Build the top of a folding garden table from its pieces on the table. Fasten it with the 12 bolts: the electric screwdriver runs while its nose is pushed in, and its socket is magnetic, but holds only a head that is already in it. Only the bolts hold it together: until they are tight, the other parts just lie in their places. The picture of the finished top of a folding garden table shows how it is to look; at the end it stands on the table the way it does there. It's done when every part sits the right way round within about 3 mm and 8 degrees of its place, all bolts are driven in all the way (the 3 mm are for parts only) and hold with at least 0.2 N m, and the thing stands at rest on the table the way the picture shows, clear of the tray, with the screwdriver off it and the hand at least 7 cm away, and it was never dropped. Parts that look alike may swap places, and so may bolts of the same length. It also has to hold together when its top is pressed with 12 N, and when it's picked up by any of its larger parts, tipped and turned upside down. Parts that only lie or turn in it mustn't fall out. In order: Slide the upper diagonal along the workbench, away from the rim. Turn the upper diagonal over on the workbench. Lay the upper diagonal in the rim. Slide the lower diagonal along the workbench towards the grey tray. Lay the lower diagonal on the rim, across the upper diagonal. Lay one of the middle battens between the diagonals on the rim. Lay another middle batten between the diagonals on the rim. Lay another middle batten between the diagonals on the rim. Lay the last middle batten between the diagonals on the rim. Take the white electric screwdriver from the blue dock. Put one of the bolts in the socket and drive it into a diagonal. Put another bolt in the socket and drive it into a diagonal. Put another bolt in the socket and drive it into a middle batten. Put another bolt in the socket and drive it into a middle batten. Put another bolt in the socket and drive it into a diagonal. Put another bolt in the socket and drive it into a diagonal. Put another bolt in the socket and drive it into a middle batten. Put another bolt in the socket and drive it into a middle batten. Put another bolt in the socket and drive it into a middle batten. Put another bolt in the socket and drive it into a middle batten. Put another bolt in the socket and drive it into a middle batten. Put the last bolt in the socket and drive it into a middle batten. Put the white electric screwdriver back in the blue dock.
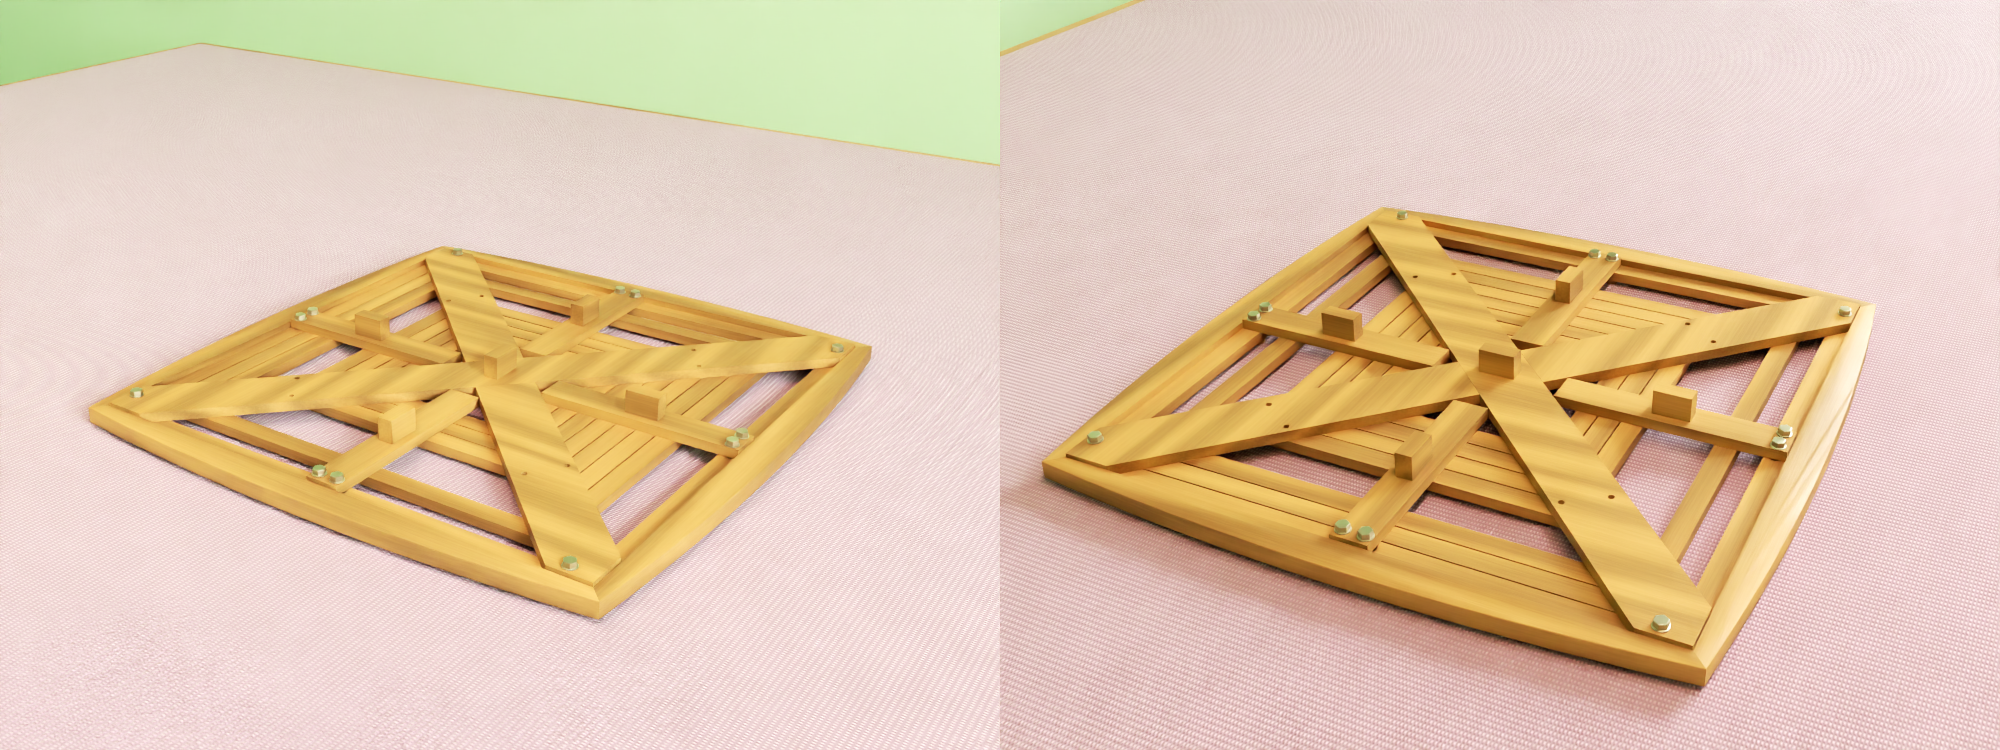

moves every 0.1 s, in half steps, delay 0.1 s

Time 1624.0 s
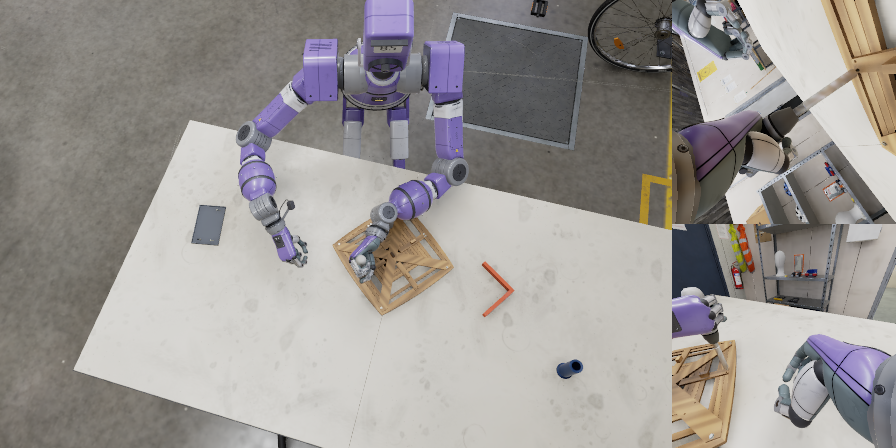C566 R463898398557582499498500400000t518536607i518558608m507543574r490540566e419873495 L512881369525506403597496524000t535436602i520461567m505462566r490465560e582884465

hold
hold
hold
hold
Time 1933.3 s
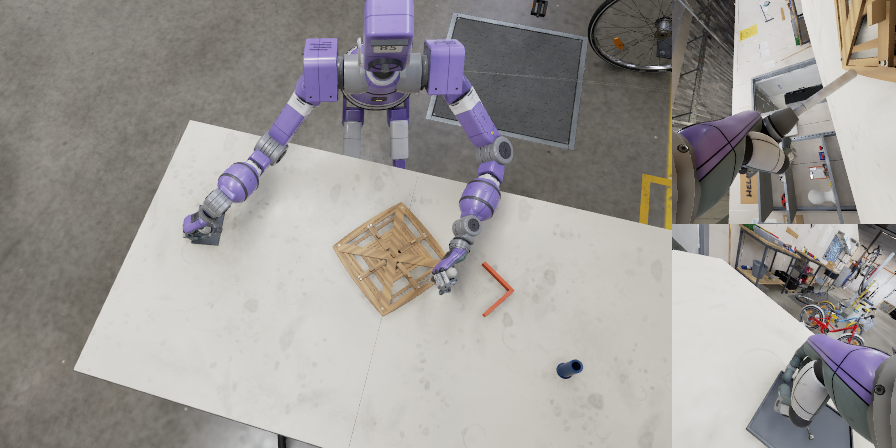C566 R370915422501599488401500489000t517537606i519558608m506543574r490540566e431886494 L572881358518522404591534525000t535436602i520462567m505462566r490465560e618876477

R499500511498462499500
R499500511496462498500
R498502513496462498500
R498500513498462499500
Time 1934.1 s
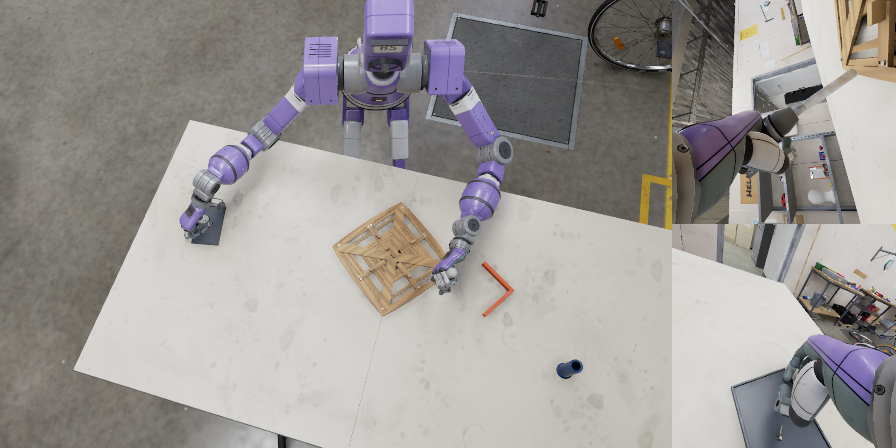C566 R370915426508599488420499441000t517537606i519558608m506543574r490540566e426886507 L572881358518522404591534525000t535436602i520462567m506462566r490465560e618876477

R498502513499462497500
R499500511498462499500
R498500513498462499500 Lm500492494
R498500513499462497500
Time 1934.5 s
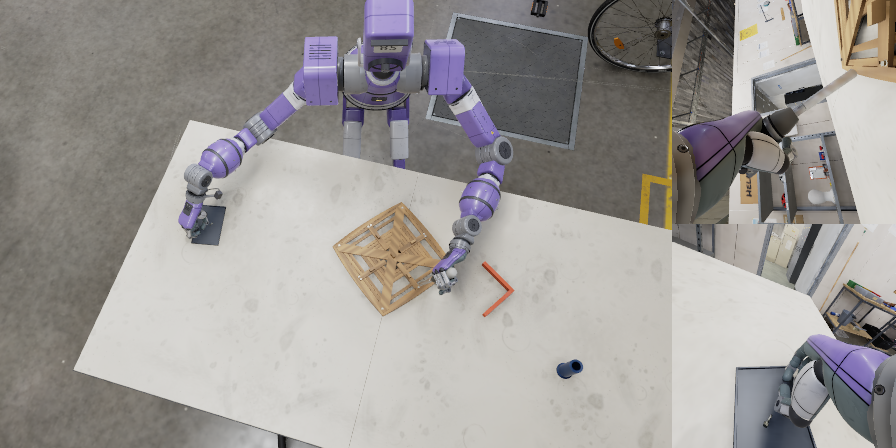C566 R370915429513599490442499419000t517537606i519558608m506543574r490540566e421882512 L572881358518522404591534525000t535436602i520462566m505463566r490465560e618876477

R499502511499462497500
R499500511499462497500
R499500511499460497500
R499500511499460497500
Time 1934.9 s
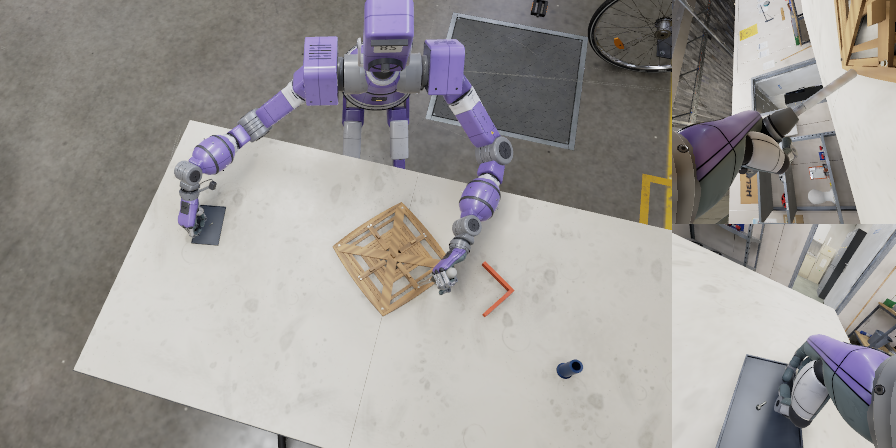C566 R370915432517598493467499406000t517537606i519558608m506543574r490540566e417878511 L572881358518522404591534525000t535436602i520462566m505462566r490465560e618876477

R499500511501462498500
R499500511501462498500
R498500513501462498500
R499500511499468497500
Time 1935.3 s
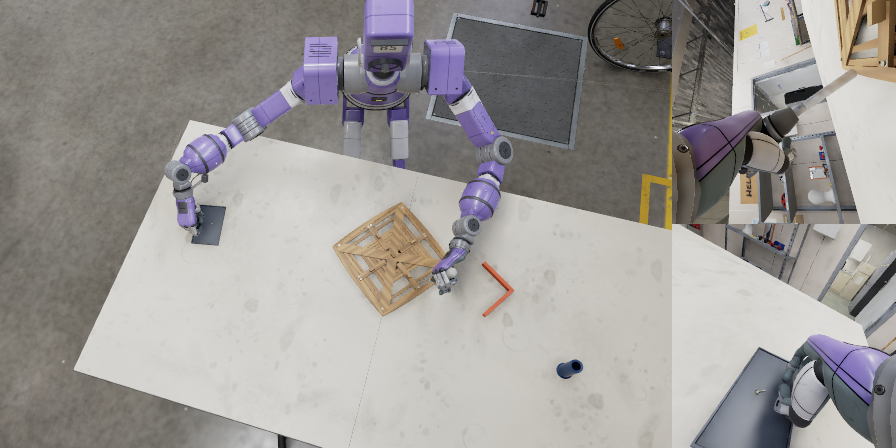C566 R370915434520598499494500400000t517537606i519558608m506543574r490540566e414872507 L572881358518522404591534525000t535436602i520462566m505462566r490465560e618876477

R498500508499474497500
R500500504501484498500
hold
Li501492492
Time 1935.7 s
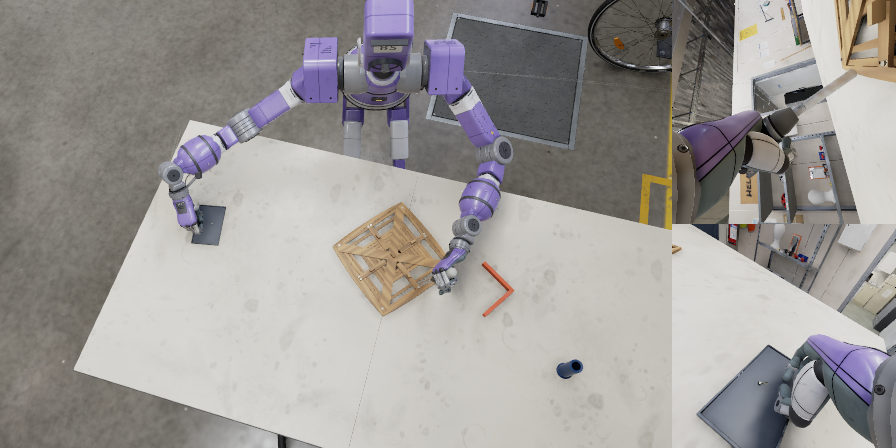C566 R370915435521598501507500400000t517537606i519558608m506543574r490540566e412868504 L572881358518522404591534525000t535436602i520462566m505462566r490465560e618876477

Lr499493493
hold
hold
hold
hold
hold
Li501492491
Lr499492494
hold
Lm501492494
hold
hold
Lm500492494
Lr500492494
hold
hold
hold
Lm499492494
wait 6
Lr499493494
hold
hold
hold
Li500492491
hold
hold
hold
hold
Li501492491
hold
Lm501492493
hold
hold
hold
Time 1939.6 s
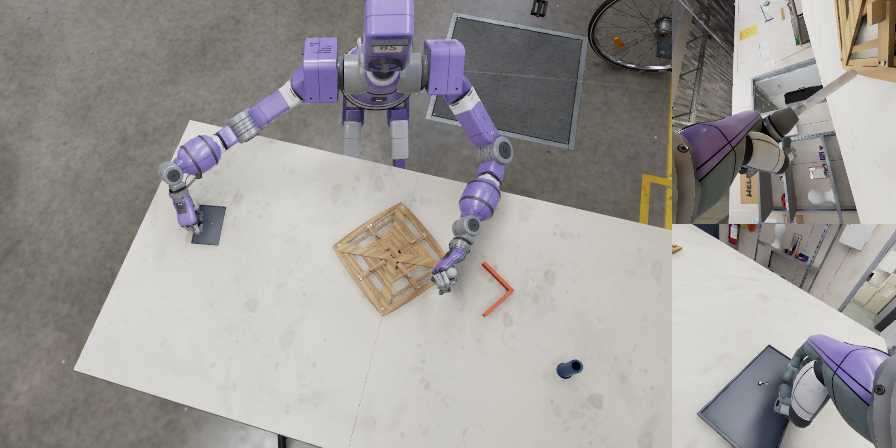C566 R370915435521598501506500400000t517537606i519558608m506543574r490540566e412868504 L572881358518522404591534525000t535436602i520461567m505462566r490465560e618876477

hold
hold
Lm499492494
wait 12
Rt500499500i500501500 Lm500492494
R511502501
R527508504499502502500
R534514507t500499500
R528518507498502499500 Li501492490
R517518501 Lr499493493
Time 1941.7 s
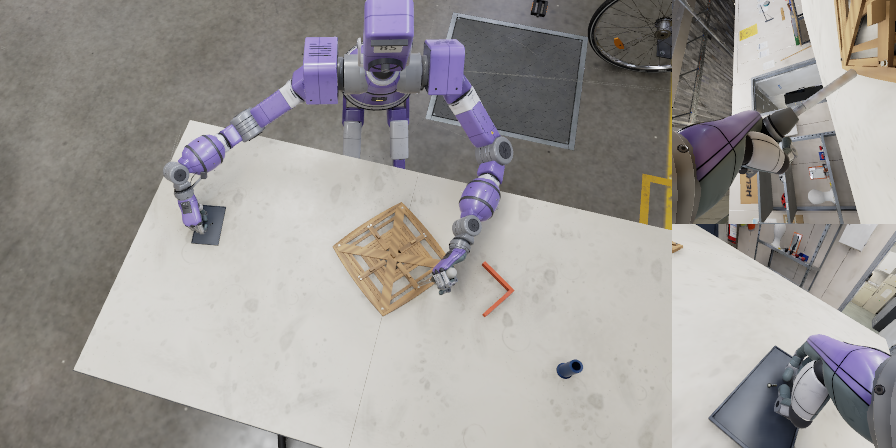C566 R375917436520598501505500400000t517536606i519559608m506543574r490540566e415874509 L572881358518522404591534525000t535436602i520461567m505462566r490465560e618876477

R509516500 Lm501492493
R502510501
hold
Lm500492494
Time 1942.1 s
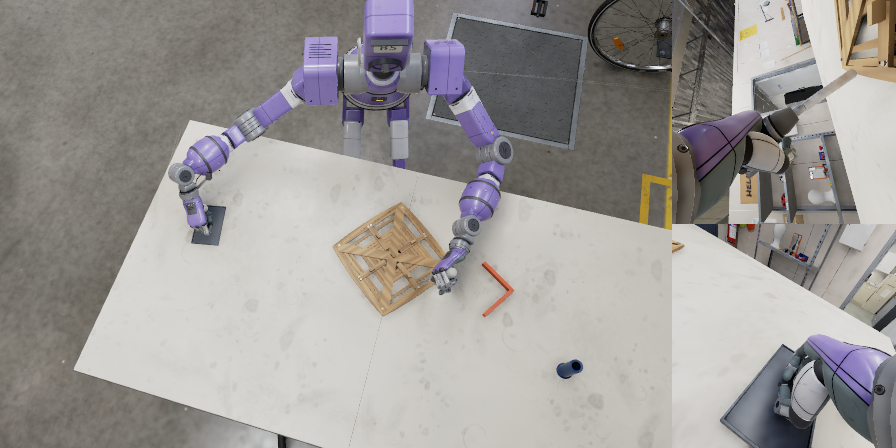C566 R376920436521598500505499400001t517535606i519559608m506543574r490540566e416875510 L572881358518522404591534525000t535436602i520462566m506463566r490465560e618876477

R500502500 Li501492491r499492494
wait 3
Lm499492494
hold
Rt500499501
Rt500501501i500498500 Lr500492494
Rt500501500
Rt500503498i500496498m500500498r500501498
R500496500t500504498i500496498m500500497r500500497
R500502500m500500497 Lm500492494
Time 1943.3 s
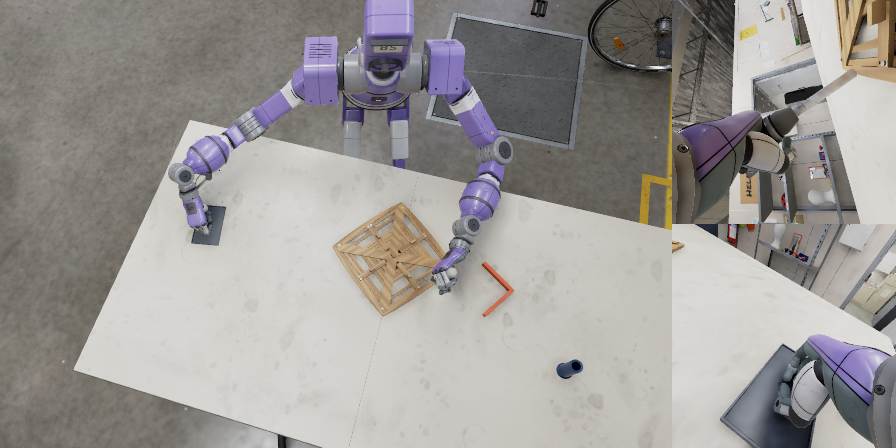C566 R376920436521598500505499400000t518537606i519556607m506543574r490540566e416875510 L572881358518522404591534525000t535436602i520462566m505463566r491465560e618876477

Rm500500497r500500497
R502504501t500502500i500498500m500500497r500500497
Rm500500497
R500502500t500502500m500500497r500500497
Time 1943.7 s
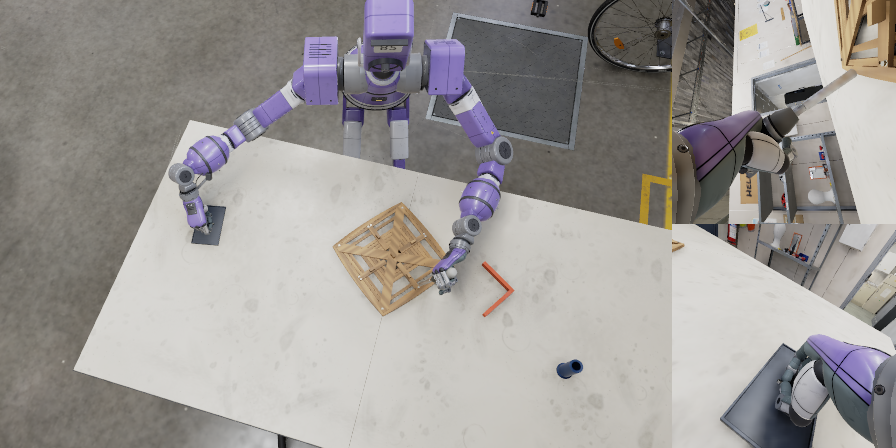C566 R376920436521598500505499400000t518540605i519554606m507543569r490540561e416876510 L572881358518522404591534525000t535436602i520462566m505462566r491465560e618876477

Rt500503499i500497499m500500497
Rm500500497r500501497
Rm500500497
Rr500501498 Lr499492495
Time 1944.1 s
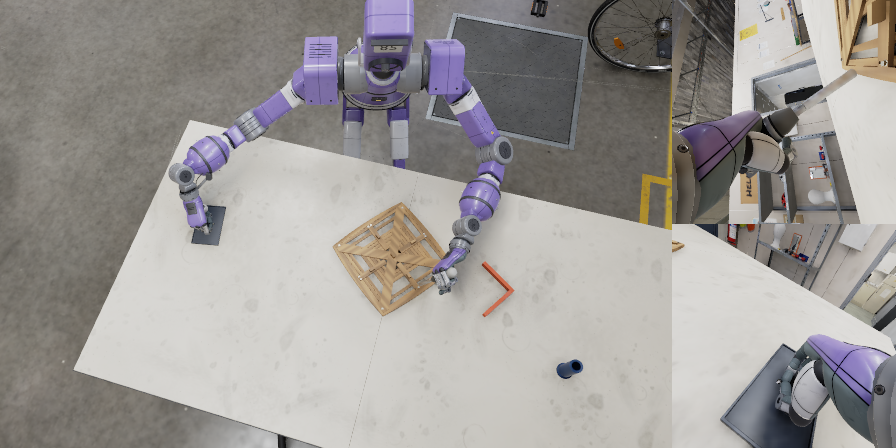C566 R376920436521598500505499400000t518540605i519553607m507544566r490541558e416875510 L572881358518522404591534525000t535436602i520462566m505462566r491465560e618876477

Rm500501498r500501499
Rr500501499
Rm500501499r500501499
hold
Re495498506
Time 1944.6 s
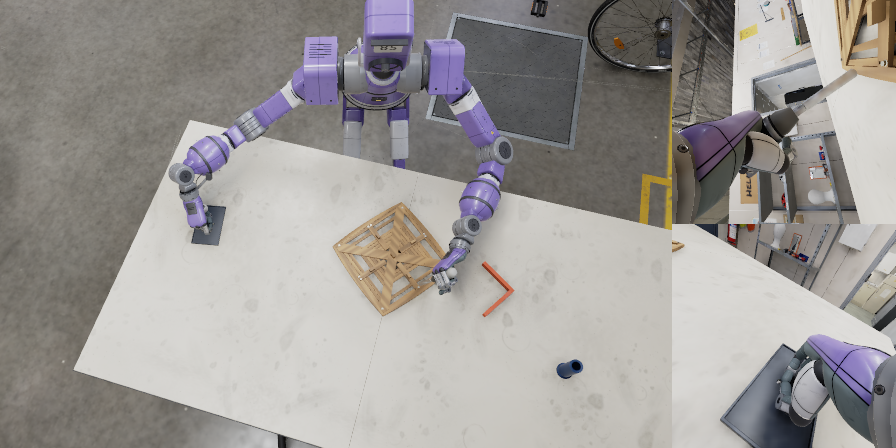C566 R376920436521598500505499400000t518540605i519553607m507545563r490543556e416875510 L572881358518522404591534525000t535436602i520462566m505462566r490465560e618876477

Li501492492
Lr499492494
hold
Rt501503499
hold
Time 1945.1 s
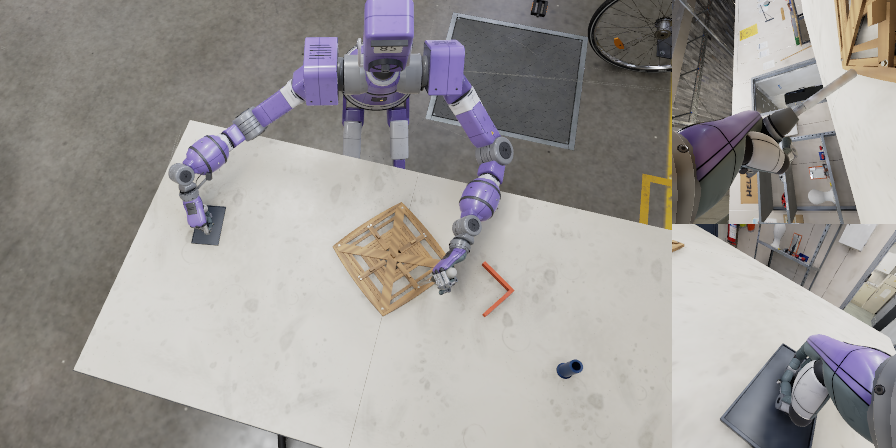C566 R376920436520598500505499400000t518540605i519553607m507545563r490543556e415875510 L572881358518522404591534525000t535436602i520461567m505462566r490465561e618876477

R503498499 L497496501
R510484498501500498500 L496488503r499493493
R525470494500500496500t500504499 L489480508501498503500
R552468485499498488500i501497498 L476476517501496507500i500492491
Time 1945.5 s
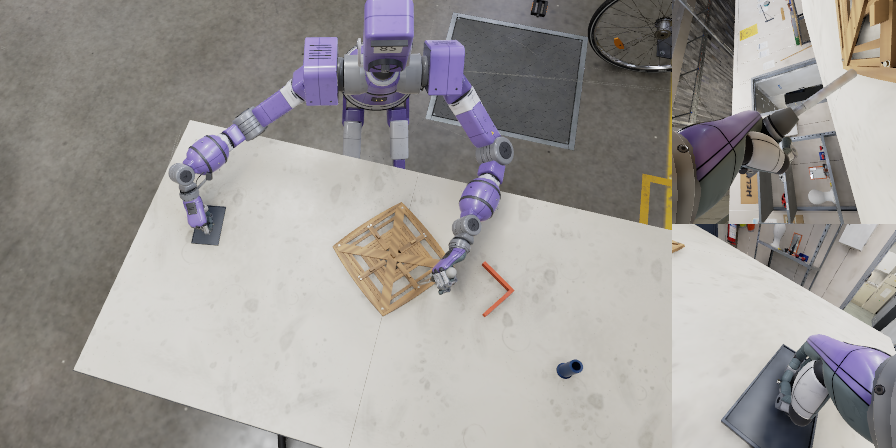C566 R378918436521598500505499400000t518540605i519553607m507545563r490543556e415875512 L572880358518522404591534525000t535436602i520461567m505462566r490465560e619876476

R574476475497496483500 L462476528500494509500m501492494
R584478467496496480500i501496498 L452476535499494511500
R584476467496496480500 L449474538499492511500e478528509
R585476470497496479500 L444472540500492513500i501492491m500492494
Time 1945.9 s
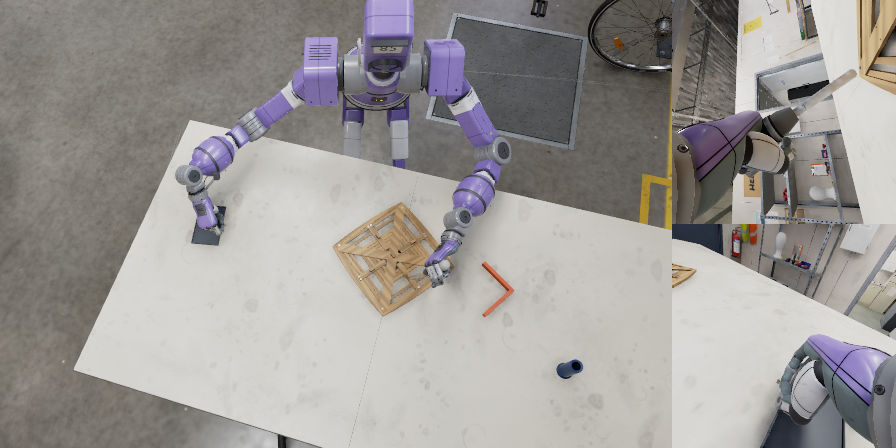C566 R393913430532595499507497400000t518541606i519554607m507545563r490543556e419880511 L564875364521523405587540528000t535436602i520461567m506462566r490465560e615881479

R584478473499496479500 L444474540500492513500
R586480472499496479500 L444472540498492513500r500492494
R586480472499496479500 L445472540499492511500
R586480472501498479500 L445472540498492513500
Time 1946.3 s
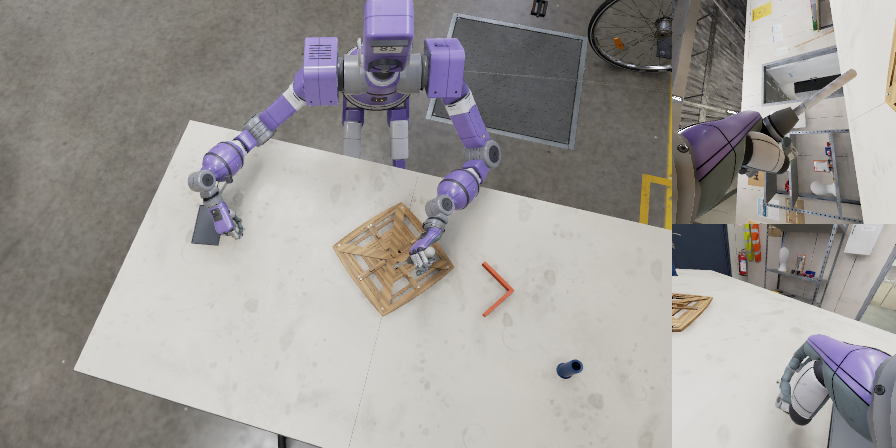C566 R412908424545589499509494401000t518541606i519553607m507545563r490543556e423885509 L553869372524524406581548533000t535436602i520461567m506462566r490465560e607887480

R581478474501498479500 L447474541498492513500m499492494
R583478471501496479500 L444474542498492513500e446526505
R583480469502496481500 L444472542499492511500
R585480465502496481500 L444472542498492513500
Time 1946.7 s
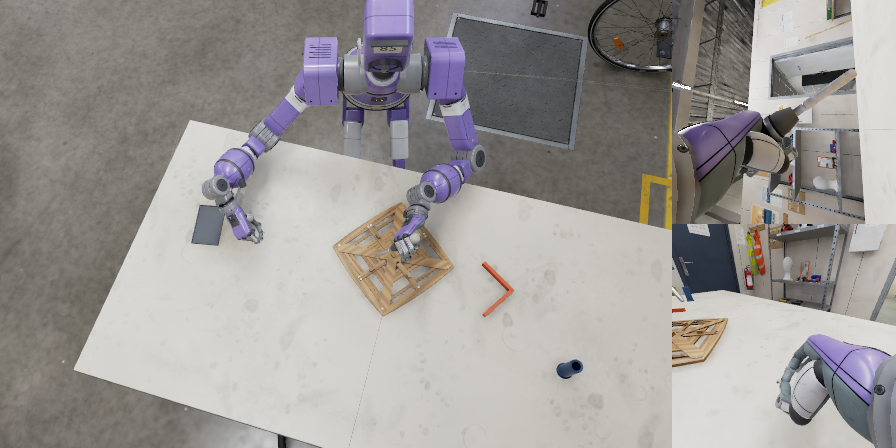C566 R427904419556583501510494401000t518541606i519553607m507545563r490543556e427887506 L543864380527525407576554536000t535436602i520461567m505462566r491465560e599892481

R587480466503496479500 L442472543498492513500
R583480469503496479500e537514464 L444470540497492512500e441514498
R583478469505498480500 L446472539498492510500e458500486
R583478469505498480500 L452476535498492510500e469494481
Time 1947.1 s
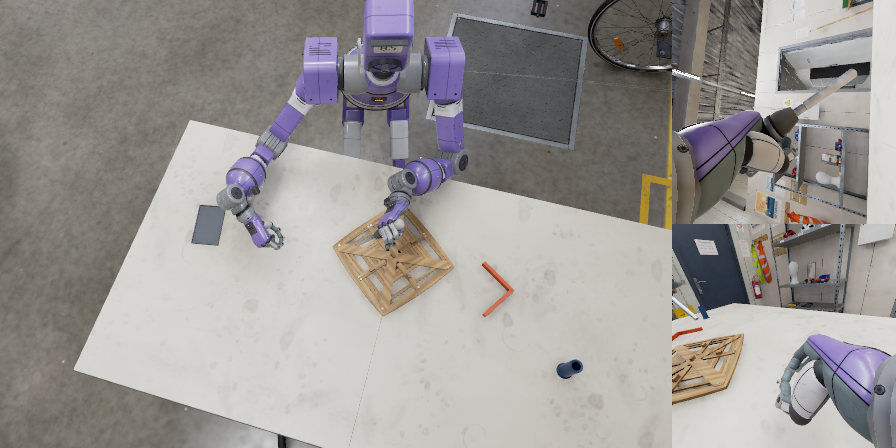C566 R447899412568573505513495401000t518541606i519553607m507545563r490543556e435890497 L530858390530525408568562540000t535436602i520461567m505462566r491465560e585896481

R584476472507496481500 L459480529498494510500e474494481
R584478472507496481500 L467486522498496508500e478494485
R580480472506498483500 L480490515
R569484475506498487500 L490494506501498503500
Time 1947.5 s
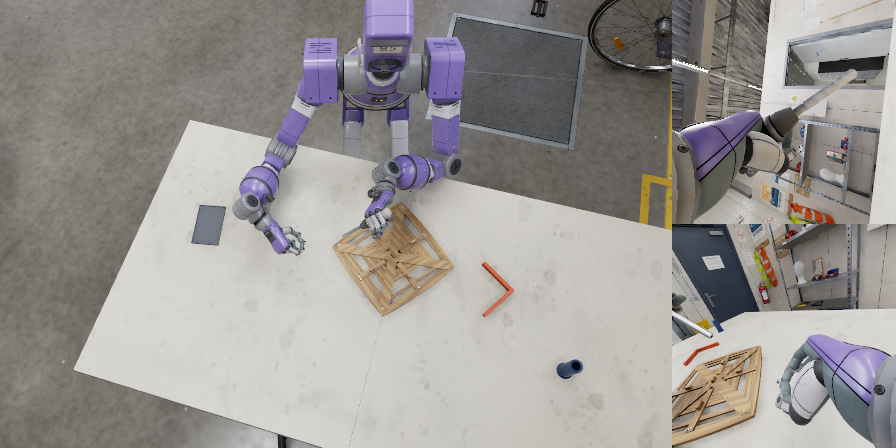C566 R466893406577562510514498401000t518541606i519553607m507545563r490543556e443892490 L523854395533525409563566541000t535436602i520461567m505462566r491465560e580895478

R550488484504498491500 Lm500493493
R526494492 Lr499493493
Li501492490
hold
